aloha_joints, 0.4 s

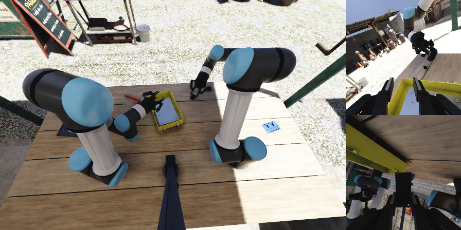R joints -2 28 92 56 62 -3, 458 -187 158, -78 49 -39, -43 -87 -25, 28. L joints 24 19 151 246 75 -30, 399 50 220, 74 -63 -24, -66 -62 -42, 41. Camera -94 -4 847, 50 -3 -87, -6 -100 0
[0.422, 0.339, 2.628, 4.297, 1.302, -0.517, 0.48, -0.032, 0.490, 1.611, 0.979, 1.085, -0.055, 0.32]

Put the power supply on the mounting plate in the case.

[0.479, 0.453, 2.528, 4.339, 1.343, -0.503, 0.48, 0.067, 0.716, 1.404, 0.471, 0.864, -0.489, 0.01]
